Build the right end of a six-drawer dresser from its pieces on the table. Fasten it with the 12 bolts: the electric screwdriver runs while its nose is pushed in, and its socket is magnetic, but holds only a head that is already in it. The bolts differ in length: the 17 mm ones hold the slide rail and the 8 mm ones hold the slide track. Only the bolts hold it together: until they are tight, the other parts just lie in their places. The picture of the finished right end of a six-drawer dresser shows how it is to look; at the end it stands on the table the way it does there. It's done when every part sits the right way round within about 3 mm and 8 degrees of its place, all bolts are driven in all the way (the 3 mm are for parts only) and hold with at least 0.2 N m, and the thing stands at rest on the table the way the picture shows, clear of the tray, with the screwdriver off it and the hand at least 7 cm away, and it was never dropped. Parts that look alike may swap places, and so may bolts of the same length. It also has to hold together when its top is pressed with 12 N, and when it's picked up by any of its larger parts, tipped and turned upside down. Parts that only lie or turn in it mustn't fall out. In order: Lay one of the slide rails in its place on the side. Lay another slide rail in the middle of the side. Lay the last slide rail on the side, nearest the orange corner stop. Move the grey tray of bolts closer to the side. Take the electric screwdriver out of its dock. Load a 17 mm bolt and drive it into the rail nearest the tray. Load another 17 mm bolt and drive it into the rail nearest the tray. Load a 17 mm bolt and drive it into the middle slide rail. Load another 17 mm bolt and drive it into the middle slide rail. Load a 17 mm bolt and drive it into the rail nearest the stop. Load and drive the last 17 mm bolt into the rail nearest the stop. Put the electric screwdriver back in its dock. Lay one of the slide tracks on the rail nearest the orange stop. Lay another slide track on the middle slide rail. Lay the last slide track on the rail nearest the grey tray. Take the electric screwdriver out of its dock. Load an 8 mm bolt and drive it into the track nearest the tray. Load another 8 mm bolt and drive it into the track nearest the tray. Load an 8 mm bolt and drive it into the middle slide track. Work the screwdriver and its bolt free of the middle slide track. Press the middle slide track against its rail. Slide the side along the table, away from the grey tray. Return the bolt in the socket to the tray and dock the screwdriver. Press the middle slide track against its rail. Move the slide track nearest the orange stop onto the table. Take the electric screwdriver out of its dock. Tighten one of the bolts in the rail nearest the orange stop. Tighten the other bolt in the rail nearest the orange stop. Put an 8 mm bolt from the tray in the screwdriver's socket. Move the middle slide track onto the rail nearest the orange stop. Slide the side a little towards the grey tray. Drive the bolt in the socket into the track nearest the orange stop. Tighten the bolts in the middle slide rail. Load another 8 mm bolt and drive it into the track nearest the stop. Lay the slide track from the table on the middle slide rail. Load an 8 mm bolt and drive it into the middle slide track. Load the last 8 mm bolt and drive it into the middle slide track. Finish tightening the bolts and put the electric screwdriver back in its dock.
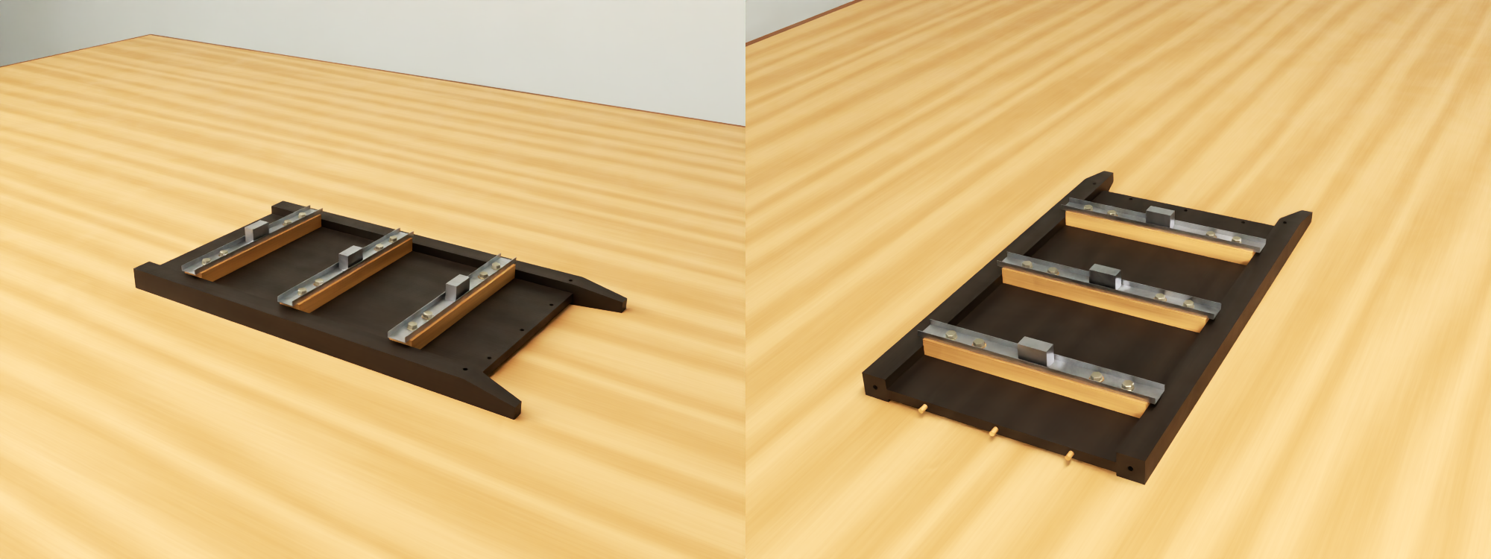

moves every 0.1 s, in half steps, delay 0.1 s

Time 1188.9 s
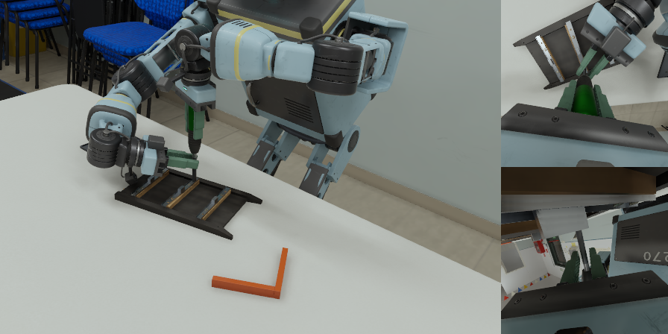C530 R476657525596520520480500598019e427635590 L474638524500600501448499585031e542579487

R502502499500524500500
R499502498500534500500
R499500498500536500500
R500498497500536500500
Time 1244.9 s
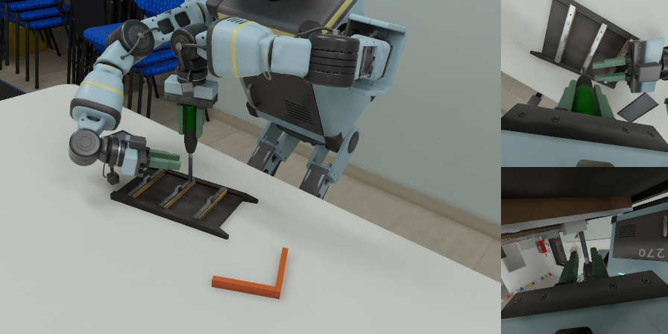C530 R466657523596521519481500598024e428603575 L472638524501600500403500523031e540576489

hold
hold
hold
hold
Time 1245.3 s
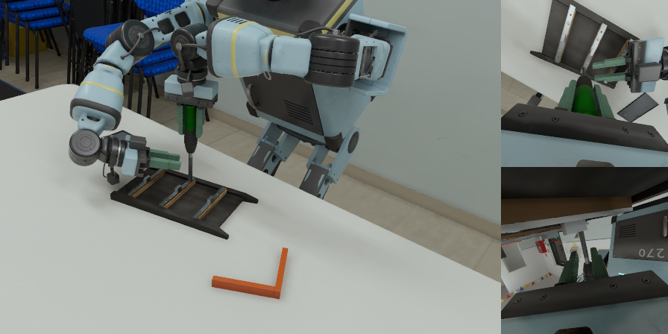C530 R466657523596521519481500598024e428603575 L472638524501600500403500524031e540576489

hold
hold
hold
hold
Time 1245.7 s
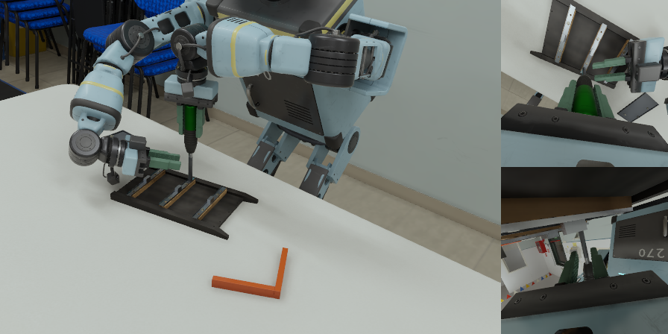C530 R466657523596521519481500598024e428603575 L472638524501600500403500524031e540576489

L496502498
L494504499
L492506499
L489508499
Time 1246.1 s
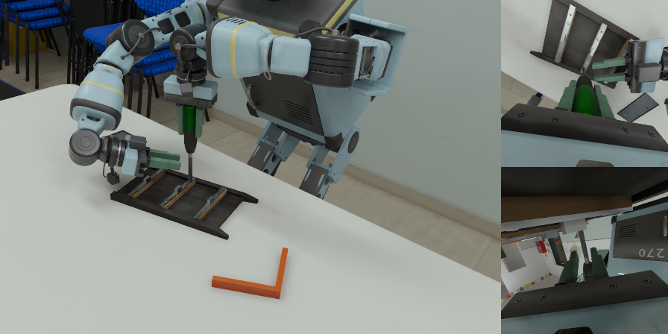C530 R466657523596521519481500598024e428603575 L472638523501600500403501524031e540577489

L489510499
L486510498
L486510498
L486508498
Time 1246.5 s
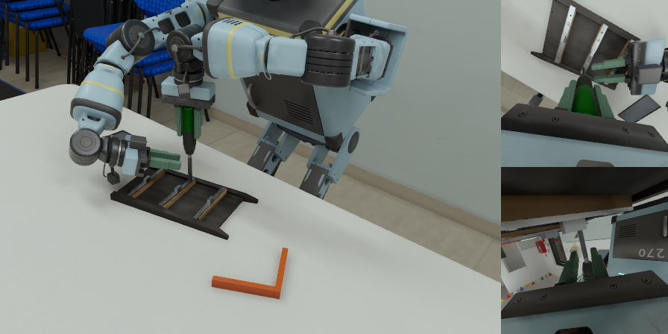C530 R466657523596521519481500598024e428603575 L471639523503600499403504523031e538577490

L488508497
hold
L494508499
hold
